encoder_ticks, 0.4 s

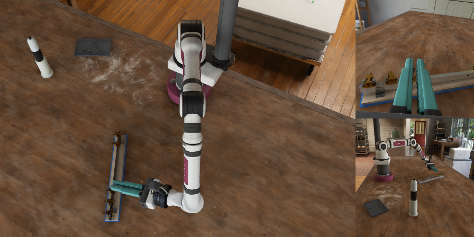R joints -29 79 63 -107 112 -72, 487 3 830, 21 -96 -17, -98 -22 0, 6. Camera 763 382 1848, -48 -27 -84, -49 87 -1
1724,2952,2764,825,3319,1224,6

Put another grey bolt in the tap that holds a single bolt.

1726,2987,2684,812,3337,1171,7
